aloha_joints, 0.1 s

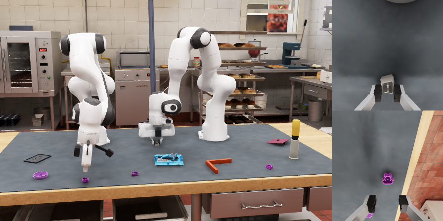R joints -9 30 8 120 -23 32 -74, 640 -368 72, 1 -14 -99, 100 3 0, 38. L joints 56 20 10 155 -32 7 -80, 166 -6 23, 0 0 -100, -5 100 0, 19. Camera 2123 -259 612, -97 15 -20, 15 99 0
[0.981, 0.346, 0.181, 2.704, -0.556, 0.115, -1.389, 0.24, -0.149, 0.523, 0.144, 2.088, -0.397, 0.556, -1.289, 0.48]

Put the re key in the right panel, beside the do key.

[0.906, 0.297, 0.260, 2.720, -0.507, 0.154, -1.437, 0.00, -0.149, 0.523, 0.144, 2.088, -0.397, 0.556, -1.289, 0.48]
